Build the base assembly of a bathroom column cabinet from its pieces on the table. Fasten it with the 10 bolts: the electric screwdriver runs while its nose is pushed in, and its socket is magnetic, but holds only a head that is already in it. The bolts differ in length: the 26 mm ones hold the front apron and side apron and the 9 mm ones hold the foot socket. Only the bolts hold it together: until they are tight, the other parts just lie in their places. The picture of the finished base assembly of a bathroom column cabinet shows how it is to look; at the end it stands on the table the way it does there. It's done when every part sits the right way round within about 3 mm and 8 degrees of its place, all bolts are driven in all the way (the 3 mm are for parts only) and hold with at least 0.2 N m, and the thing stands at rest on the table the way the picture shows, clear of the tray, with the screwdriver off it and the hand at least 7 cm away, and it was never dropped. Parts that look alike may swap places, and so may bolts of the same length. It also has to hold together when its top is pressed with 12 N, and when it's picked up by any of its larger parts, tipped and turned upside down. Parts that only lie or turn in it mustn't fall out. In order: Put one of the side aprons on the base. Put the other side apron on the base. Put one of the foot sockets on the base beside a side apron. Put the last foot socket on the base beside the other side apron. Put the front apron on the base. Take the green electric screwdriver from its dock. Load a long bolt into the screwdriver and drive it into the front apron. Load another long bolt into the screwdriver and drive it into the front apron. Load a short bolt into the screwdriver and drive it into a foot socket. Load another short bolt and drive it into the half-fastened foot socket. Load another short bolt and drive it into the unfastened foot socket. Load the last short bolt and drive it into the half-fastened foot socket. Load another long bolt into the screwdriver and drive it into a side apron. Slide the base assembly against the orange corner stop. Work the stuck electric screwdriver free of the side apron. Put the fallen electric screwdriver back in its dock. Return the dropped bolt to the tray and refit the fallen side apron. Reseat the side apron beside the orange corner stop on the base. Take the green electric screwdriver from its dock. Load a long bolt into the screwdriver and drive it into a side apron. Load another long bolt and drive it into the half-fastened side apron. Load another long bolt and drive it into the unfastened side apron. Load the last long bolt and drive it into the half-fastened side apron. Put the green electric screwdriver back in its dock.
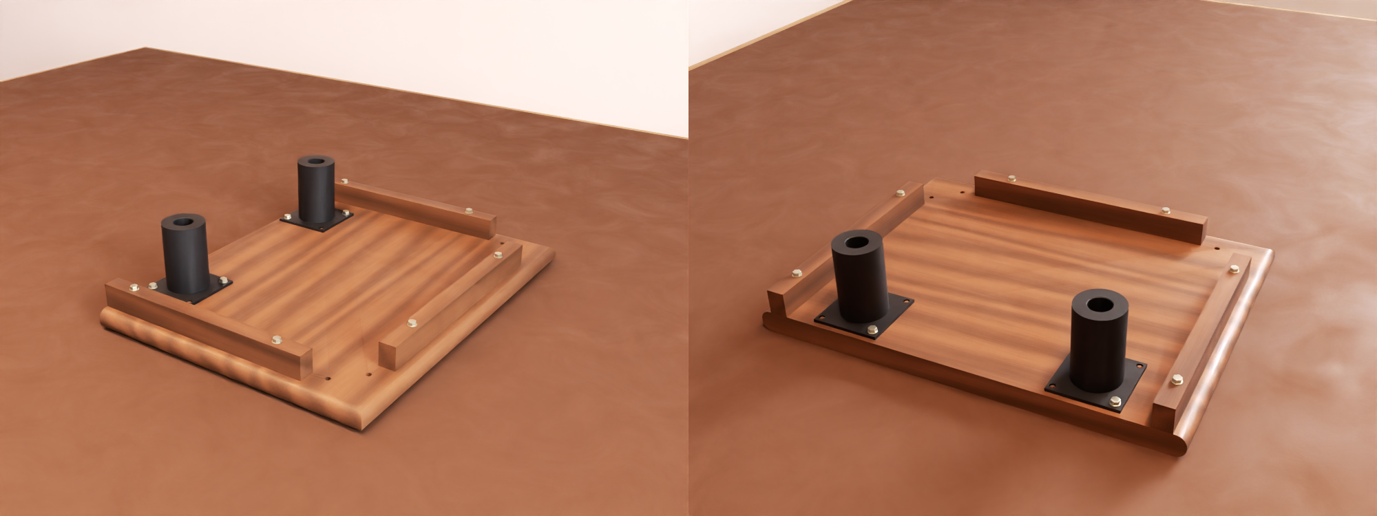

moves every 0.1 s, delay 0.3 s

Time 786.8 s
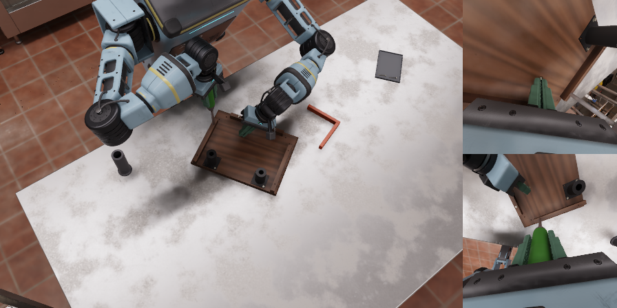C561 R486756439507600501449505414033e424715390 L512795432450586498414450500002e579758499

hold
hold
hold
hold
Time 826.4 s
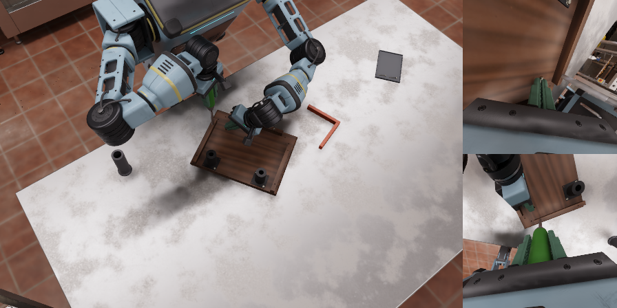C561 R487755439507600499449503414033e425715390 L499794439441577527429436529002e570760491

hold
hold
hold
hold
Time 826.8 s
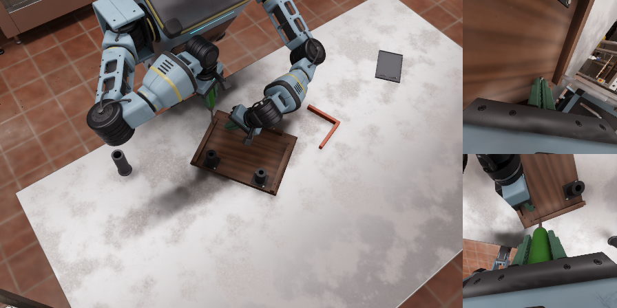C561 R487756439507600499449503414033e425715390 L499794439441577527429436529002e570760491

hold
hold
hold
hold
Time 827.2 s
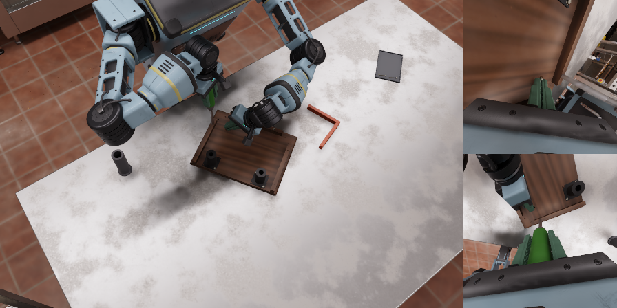C561 R487756439507600499449503414033e425715390 L499794439442577527429436529002e570760491

hold
hold
hold
hold
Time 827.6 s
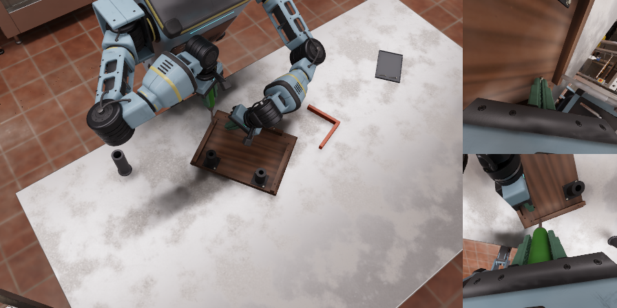C561 R487755439507600499449503414033e425715390 L499794439441577527429436529002e570760491

R501486501
hold
hold
hold
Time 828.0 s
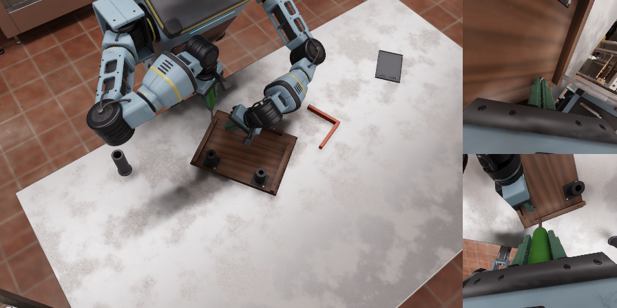C561 R487755439507600499449503414033e425715390 L499794439441576527429436529002e570760491

hold
L502519501
hold
hold
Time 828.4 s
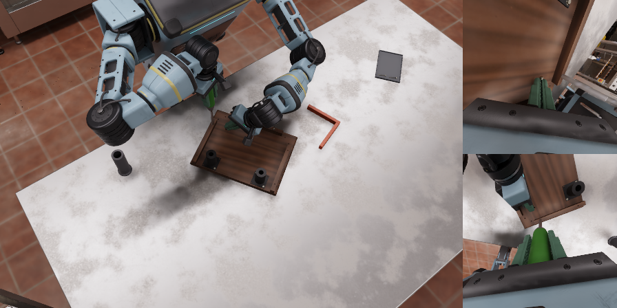C561 R487755439507600499449503414033e425715390 L499794439441576527429436529002e570760491

hold
hold
hold
hold
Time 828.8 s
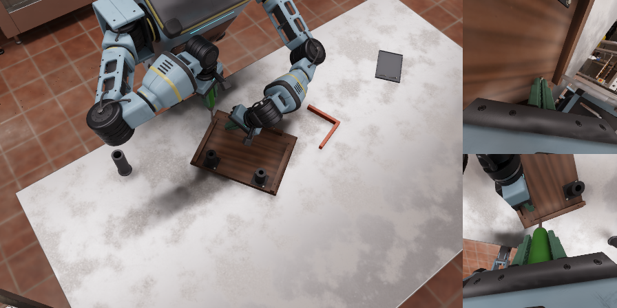C561 R487755439507600499449503414033e425715390 L499794439441576527429436529002e570760491

R501488501
R501490501
R502493501
R502494501
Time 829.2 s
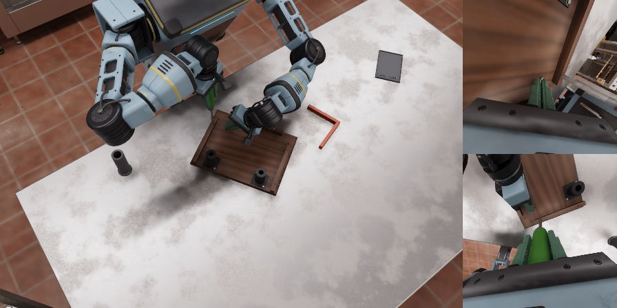C561 R487755439507600499449503414033e425715390 L499794439441577527429436529002e570760491

R502494501 L502517501
R502497501 L502518501
R502499501 L502519501
hold
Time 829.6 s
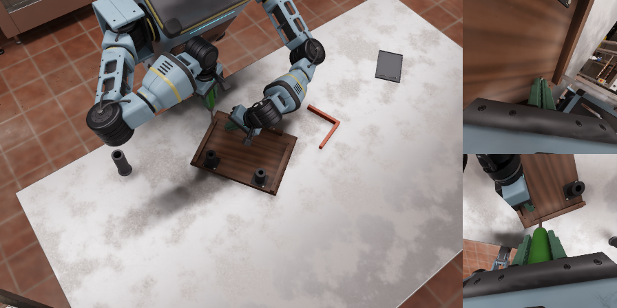C561 R486756439507600499449503414033e425715390 L499795439442577527429436529002e570760491

R502500501
hold
hold
hold
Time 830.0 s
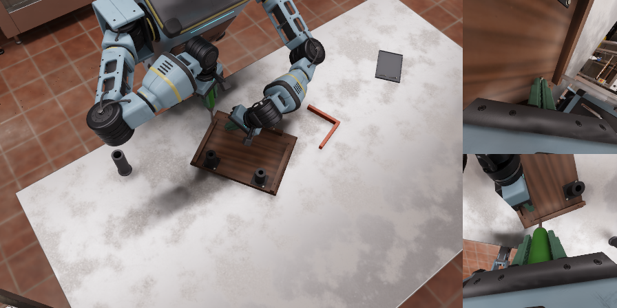C561 R487756439507600499449503414033e425715390 L499795439442577527429436529002e570760491

hold
hold
hold
hold
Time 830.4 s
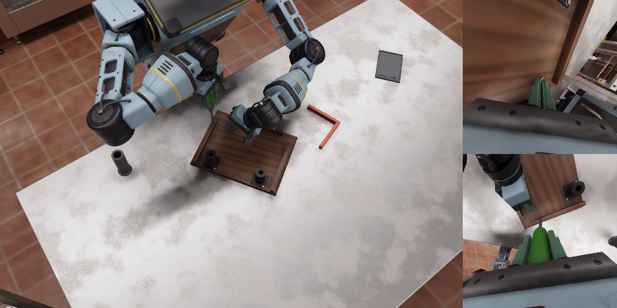C561 R487756439507600499449503414033e425715390 L499795439442577527429436529002e570760491

hold
hold
hold
hold
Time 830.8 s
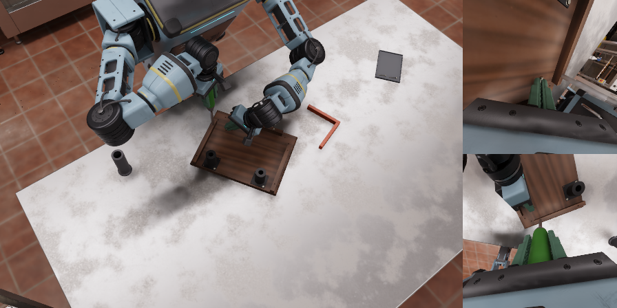C561 R487756439507600499449503414033e425715390 L499795439442577526429436529002e570760491

R502503500
R502506500
R502509501
R501510501 L502520501
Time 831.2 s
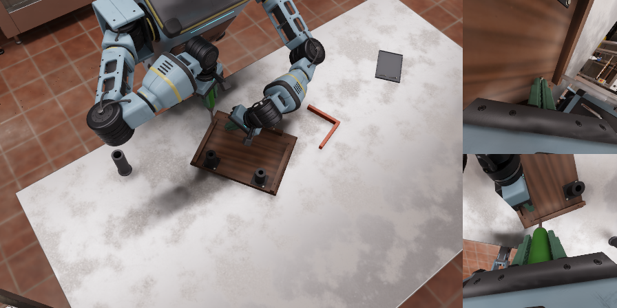C561 R487756439507600499449503414033e425716390 L499795439442577526429436529002e570760491

R501509501
R501509501
R502511501
hold
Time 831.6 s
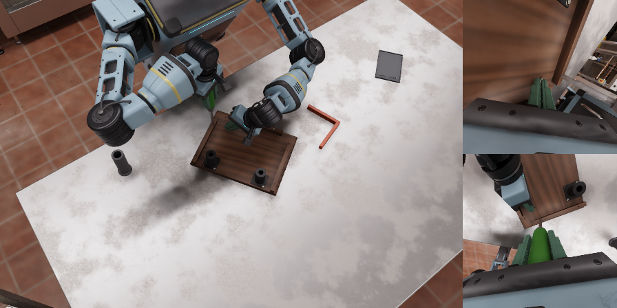C561 R487757439507600499449503414033e425716390 L499795439442577526429436529002e570760491

R502512501
hold
hold
hold
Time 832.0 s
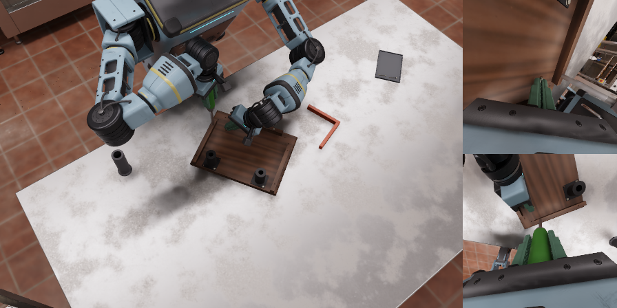C561 R487757439507600499449503414033e425716390 L499795439442577526429436529002e570760491

R501511501
hold
R502512500
hold
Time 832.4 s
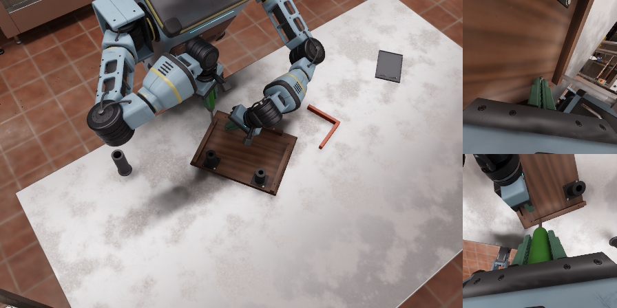C561 R487757439507600499449503414033e425716390 L499795439442577526429436529002e570760491

hold
R501512501
hold
hold
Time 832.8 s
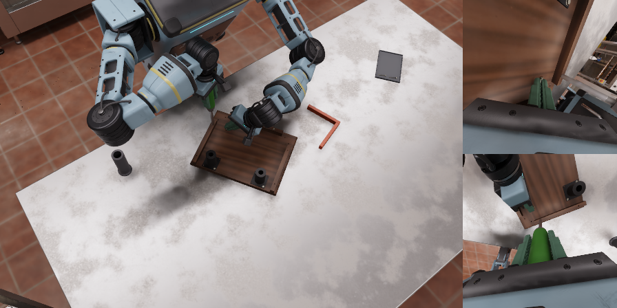C561 R487757439507600499449503414033e425717390 L499795439442577526429436529002e570760491

hold
hold
hold
hold
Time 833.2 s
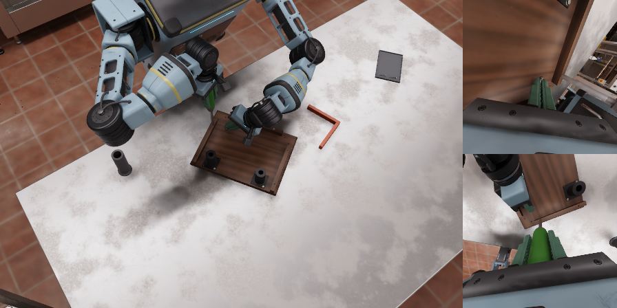C561 R487757439508600499449503414033e425717390 L499795439442577526429436529002e570760491

hold
hold
hold
hold
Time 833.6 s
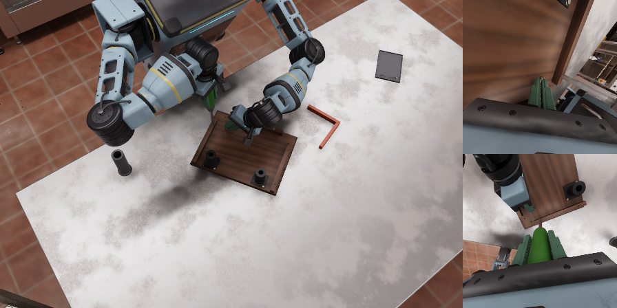C561 R487757439508600499449503414033e425717390 L499795439442577526429436529002e570760491

Re515559504
R501512501504499498500
R501512501503496498500
R501512500503492498500
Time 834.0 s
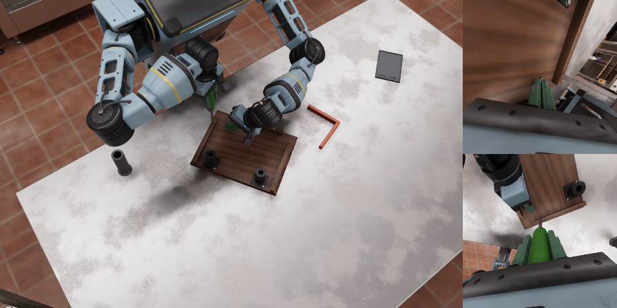C561 R487757439508600499449503414033e425717390 L499795439442577526429436529002e570760491

R501512500503491498500
R501512500503491498500
R501512500503490498500
R501512500503490498500
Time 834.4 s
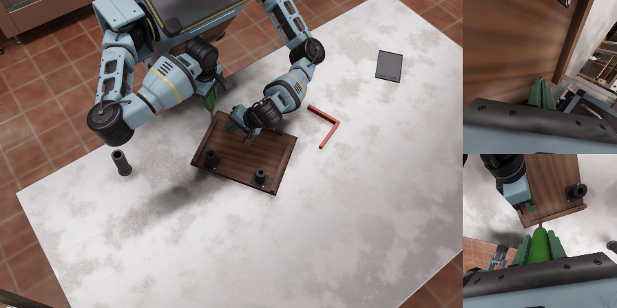C561 R487757439508600499457503410033e424717390 L499795439442577526429436529002e570760491

R501512501503491498500
R501512501502491498500
R501512501503490498500
R501512500503490498500
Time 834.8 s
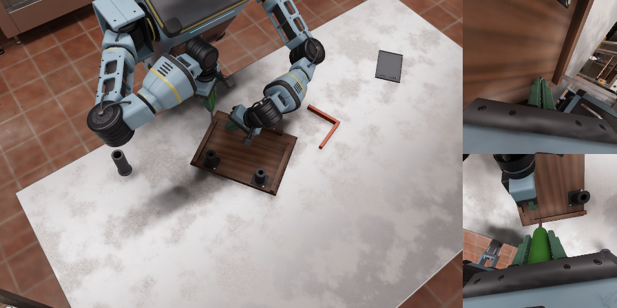C561 R487757439508600500469502405033e425717390 L499795439442577526429436529002e570760491

R501512500502490498500
R501512500502491498500
R501512499503494498500
hold
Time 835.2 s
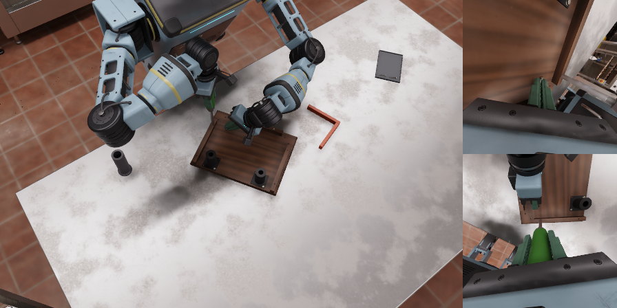C561 R487757439508600500483501401033e425718390 L499795439442577526429436529002e570760491

hold
hold
hold
R500512500503500498500
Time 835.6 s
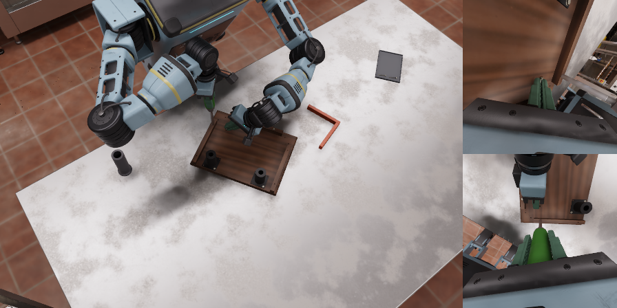C561 R487757439508600500488501401033e425718390 L499795439442577526429436529002e570760491

R500512500503505498500
R500512500504511498500
R500512500504513498500
R500512500504513499500e501502500
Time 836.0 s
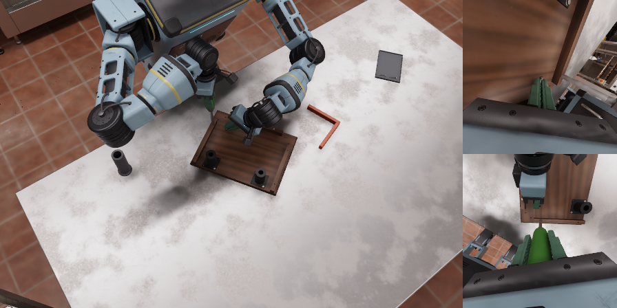C561 R487757439508600500485501401033e425718390 L499795439442577526429436529002e570760491

R500512500505514499500 Le498506503
R500512500505514498500e500506501
R500512500505513498500 Le497502504
R500512500505513498500e502509500
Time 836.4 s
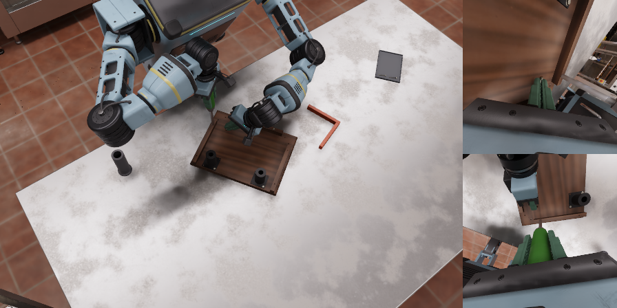C561 R487757439508600499465502407033e424716390 L499795439442577526429436529002e570761491

R501512500505513498500 Le498502504
R501512501505514498500e501509500 L502521501
R501512501505514498500 Le497502504
R501512501505513498500e501509500
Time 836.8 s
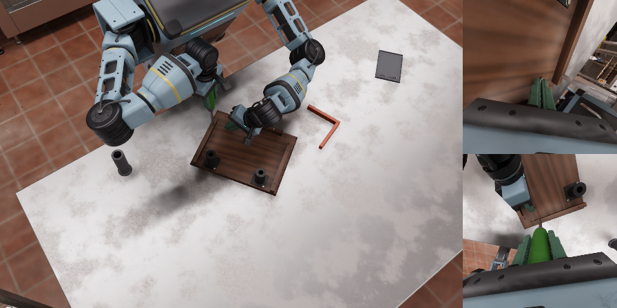C561 R487757439508600499447503416033e424716390 L499795439442577526429436529002e570761491

R501512501506513498500 L502520501e497502504
R501512501506514498500e500510500
R502512501506514498500 Le497502504
R501512501506512497500e500510500 L502521501
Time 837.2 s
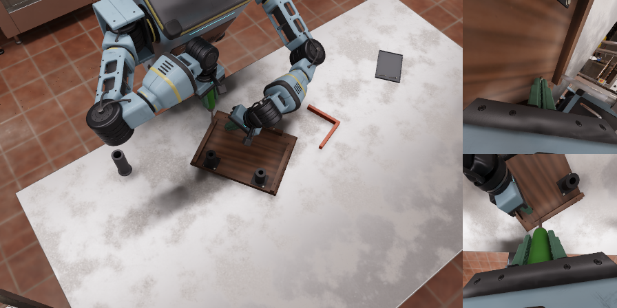C561 R486757439507600498430504429033e424715390 L499795439442577526429436529002e570761491

R502512501505507497500 Le497502504
Re499511500
Re500511500 L502520501
R502512501505500497500e501514500
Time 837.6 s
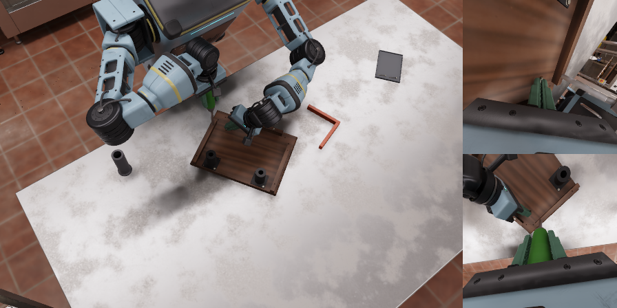C561 R486757438507600498419504442033e425715390 L499795439442577526429436529002e570761491

Re501513500 L502521501
Re501513500
Re501513500
Re501513500 L502520501
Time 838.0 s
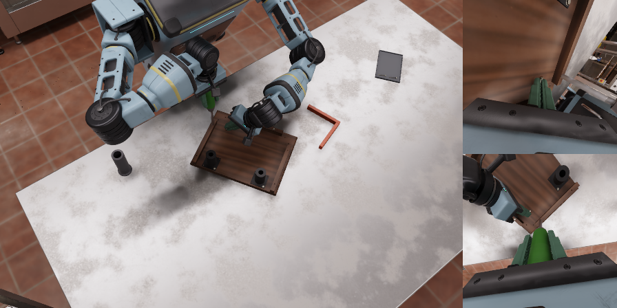C561 R486757438506600498419504442033e425714390 L499795439442577526429436529002e570760491

Re501513500
Re501513500
Re501513500
Re501513500
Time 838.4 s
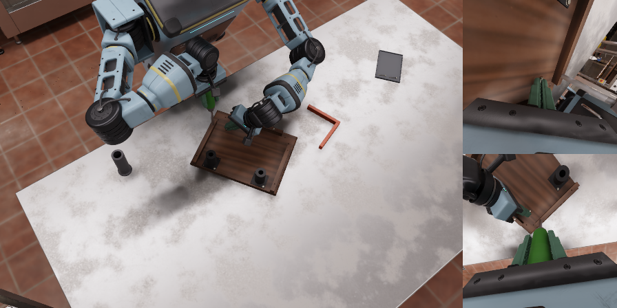C561 R486757438507600498419504442033e425714390 L499795439442577526429436529002e570760491

Re501513500
Re501513500
Re501513500
Re501513500
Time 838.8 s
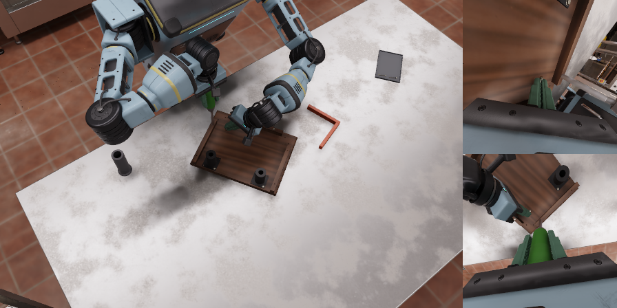C561 R486757438507600498419504442033e425714390 L499795439442577526429436529002e570760491

Re501513500
Re501513500
Re501513500
Re501513500
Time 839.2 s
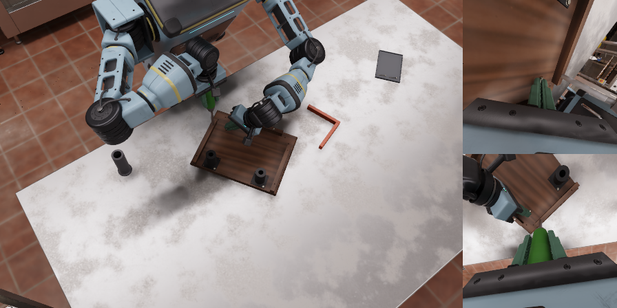C561 R486757438507600498419504442033e425714390 L499795439442577526429436529002e570760491

Re501513500
Re501513500
Re501513500
Re501513500
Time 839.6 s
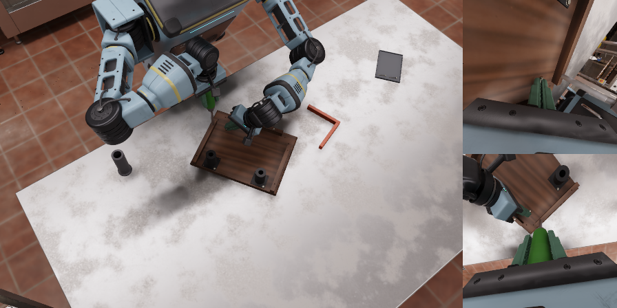C561 R486757438507600498419504442033e424714390 L499795439442577526429436529002e570760491

Re501513500
Re501513500
Re501513500
Re501513500
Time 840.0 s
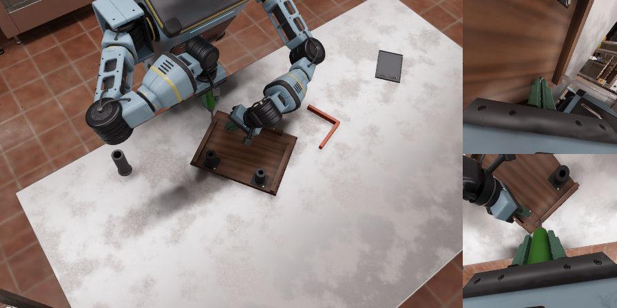C561 R486757438507600498419504442033e424714390 L499795439442577526429436529002e570760491

Re501513500
Re501513500
Re501513500
Re501513500
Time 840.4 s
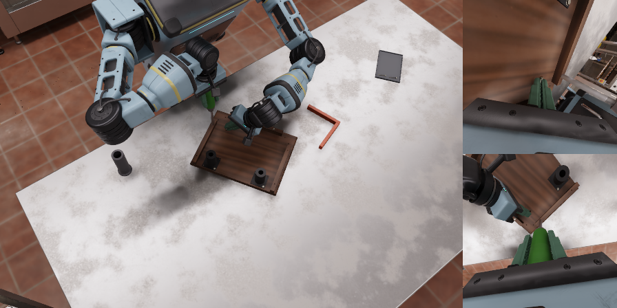C561 R486757438506600498419504442033e425714390 L499795439442577526429436529002e570760491

Re501513500
Re501513500
R502512501505499497500e501513500
R502512502504494497500e501514500
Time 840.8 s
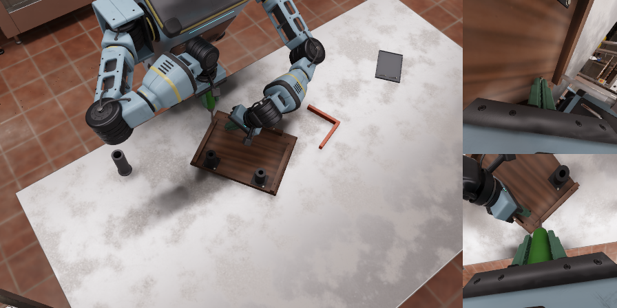C561 R486757438507600498419504442033e425714390 L499795439442577526429436529002e570760491

R502513502504488497500 Le498506503
R501513502504486497500e499512500
R502513502504486497500 Le497502504
R501512502504485497500e500512500
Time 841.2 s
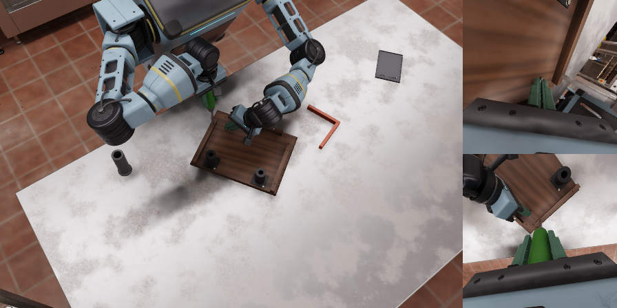C561 R486757439507600498424504435033e425715390 L499795439442577526429436529002e570761491

R501512501504485498500 Le497502504
R501512501504486498500e500511500 L502521501
R501512501503486498500 Le497502504
R500513502503486498500e501512500
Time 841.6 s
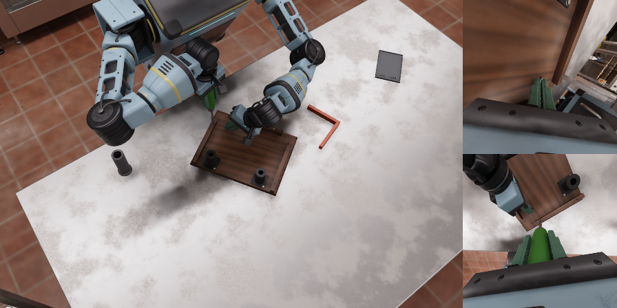C561 R487757439507600499439503421033e425716390 L499795439442577526429436529002e570761491

R501513501503487498500 L502520501e497503504
R500513501504492498500e501511500
Re502511500
Re503513500 L502521501
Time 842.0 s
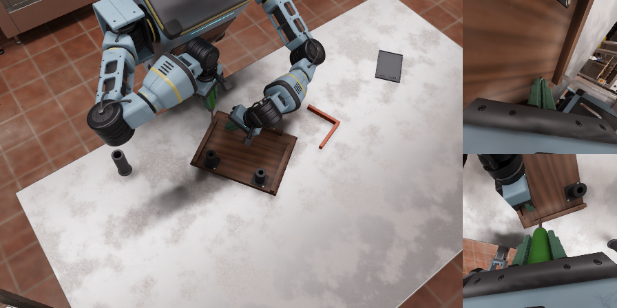C561 R487757439507600499456502410033e425716390 L499795439442577526429436529002e570761491

Re503513500
hold
hold
hold
